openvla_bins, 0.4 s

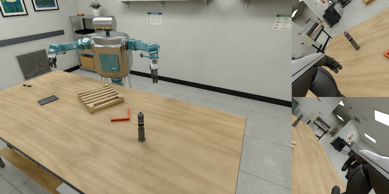R -771 -242 1482, 8 99 8, 13 6 -99, 28, tips 16 17 106, 16 76 108, 7 44 74. L 56 -132 1266, 2 87 49, -15 -48 86, 84, tips 15 3 124, 24 -96 126, 7 -96 126. Base. Camera 761, -2 -87 -49

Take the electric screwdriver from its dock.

128 128 128 128 128 128 73 128 128 128 128 128 128 128 128 128 128 128 128 128 128 128 224 128 128 128 128 128 128 128 128 128 128 172 114
